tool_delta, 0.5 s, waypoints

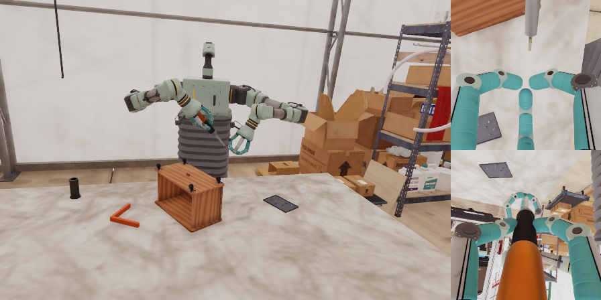R -60 342 1381, 66 71 23, -9 -24 97, 22, tips 0 -21 144, 17 9 144, -15 8 143. L 71 482 1426, -47 86 -17, -72 -27 64, 10, tips 0 13 133, 11 -7 133, -11 -7 132. Base. Camera 705, 2 31 95, 100 -6 0

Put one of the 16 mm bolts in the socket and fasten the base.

R535481449522560500485t500526484i468482474m531482474 L472444514506493428498t500500500i500501500m501501500 B500500500
